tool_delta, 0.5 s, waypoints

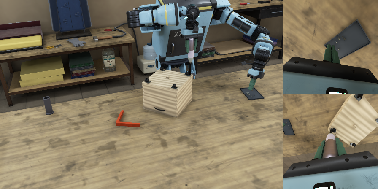R 251 533 1503, 0 100 -1, -95 0 -31, 32. L 626 800 1521, -20 98 -8, 73 21 65, 2. Base. Camera 1622, -2 47 88, 100 5 0

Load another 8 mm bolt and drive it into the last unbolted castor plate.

R501501498500500497468 L540444482522523388498 B500500500
